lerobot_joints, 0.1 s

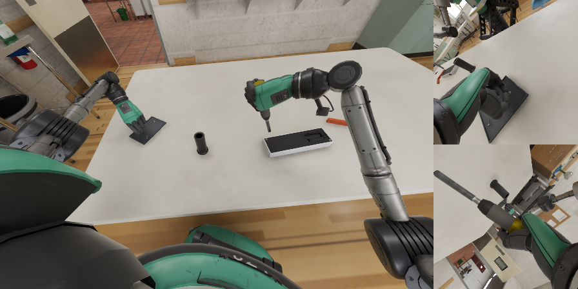R joints 47 14 -31 100 77 -72 -140, 542 81 229, 67 71 -22, -72 56 -41, 0, tips 36 65 102, 20 36 71, 5 35 70, -9 31 65, -22 31 61. L joints 55 54 -32 39 82 -116 -144, 415 528 20, -1 -3 -100, 53 85 -3, 0, tips 18 -39 106, 19 -52 108, 7 -43 70, -10 -41 63, -22 -39 57. Torso joints 220. Base. Head 20 46. Camera 140 28 499, 53 24 -81, 34 -94 -5
{"right_j1.pos": 47.2, "right_j2.pos": 14.3, "right_j3.pos": -30.9, "right_j4.pos": 99.5, "right_j5.pos": 77.0, "right_j6.pos": -71.7, "right_j7.pos": -139.9, "right_grip.pos": 0, "right_thumb_x.pos": 36.2, "right_thumb_y.pos": 65.3, "right_thumb_z.pos": 101.9, "right_index_x.pos": 19.6, "right_index_y.pos": 35.6, "right_index_z.pos": 70.8, "right_middle_x.pos": 5.4, "right_middle_y.pos": 34.7, "right_middle_z.pos": 69.6, "right_ring_x.pos": -9.0, "right_ring_y.pos": 31.3, "right_ring_z.pos": 64.9, "right_little_x.pos": -21.8, "right_little_y.pos": 30.5, "right_little_z.pos": 61.2, "left_j1.pos": 55.3, "left_j2.pos": 54.1, "left_j3.pos": -32.3, "left_j4.pos": 38.6, "left_j5.pos": 81.8, "left_j6.pos": -115.7, "left_j7.pos": -144.2, "left_grip.pos": 0, "left_thumb_x.pos": 17.6, "left_thumb_y.pos": -39.4, "left_thumb_z.pos": 106.3, "left_index_x.pos": 19.0, "left_index_y.pos": -52.4, "left_index_z.pos": 108.2, "left_middle_x.pos": 6.8, "left_middle_y.pos": -43.2, "left_middle_z.pos": 70.0, "left_ring_x.pos": -10.3, "left_ring_y.pos": -40.8, "left_ring_z.pos": 62.7, "left_little_x.pos": -21.6, "left_little_y.pos": -39.3, "left_little_z.pos": 56.6, "t1.pos": 219.8, "forward.pos": 0.0, "left.pos": 0.0, "turn_left.pos": 0.0, "pan.pos": 19.9, "tilt.pos": 46.0}

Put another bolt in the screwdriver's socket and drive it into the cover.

{"right_j1.pos": 47.5, "right_j2.pos": 14.4, "right_j3.pos": -31.0, "right_j4.pos": 99.5, "right_j5.pos": 76.9, "right_j6.pos": -72.0, "right_j7.pos": -139.5, "right_grip.pos": 0, "right_thumb_x.pos": 34.4, "right_thumb_y.pos": 69.9, "right_thumb_z.pos": 98.5, "right_index_x.pos": 21.4, "right_index_y.pos": 43.6, "right_index_z.pos": 56.8, "right_middle_x.pos": 5.1, "right_middle_y.pos": 45.7, "right_middle_z.pos": 57.6, "right_ring_x.pos": -10.2, "right_ring_y.pos": 43.1, "right_ring_z.pos": 52.4, "right_little_x.pos": -21.6, "right_little_y.pos": 38.4, "right_little_z.pos": 47.2, "left_j1.pos": 55.1, "left_j2.pos": 54.2, "left_j3.pos": -32.3, "left_j4.pos": 38.7, "left_j5.pos": 81.9, "left_j6.pos": -115.6, "left_j7.pos": -144.1, "left_grip.pos": 0, "left_thumb_x.pos": 17.7, "left_thumb_y.pos": -40.5, "left_thumb_z.pos": 105.7, "left_index_x.pos": 19.0, "left_index_y.pos": -51.2, "left_index_z.pos": 107.0, "left_middle_x.pos": 6.7, "left_middle_y.pos": -43.2, "left_middle_z.pos": 69.9, "left_ring_x.pos": -10.0, "left_ring_y.pos": -40.5, "left_ring_z.pos": 62.8, "left_little_x.pos": -21.2, "left_little_y.pos": -39.6, "left_little_z.pos": 56.9, "t1.pos": 219.9, "forward.pos": 0.0, "left.pos": 0.0, "turn_left.pos": 0.0, "pan.pos": 19.9, "tilt.pos": 46.0}
